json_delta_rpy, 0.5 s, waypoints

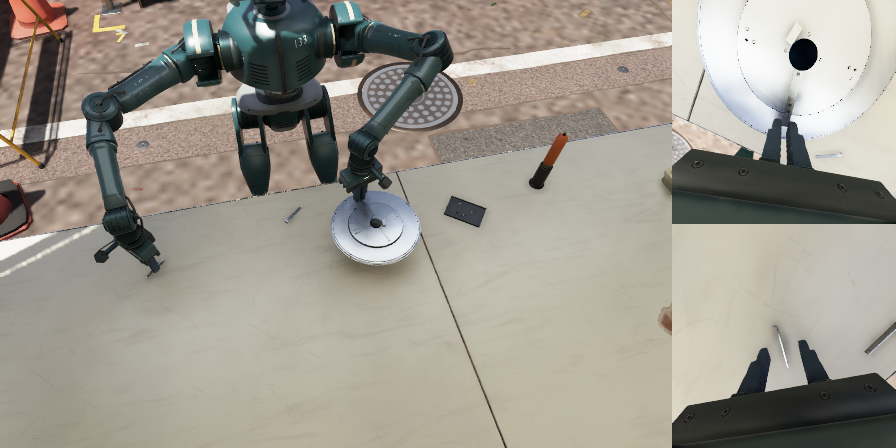R 515 -461 799, 0 0 -100, -74 -67 0, 40. L 476 151 886, 0 0 -100, 32 -95 0, 9. Base. Camera 1240 -89 1914, -55 12 -83, 22 98 0

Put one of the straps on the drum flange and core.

{"left": {"position": {"x": 0.8, "y": -1.5, "z": -7.9}, "rotation": {"roll": 0.0, "pitch": 0.0, "yaw": 0.2}, "grip": 0.07}, "base": {"forward": -0.1, "left": 0.0, "turn_left": 0.0}}
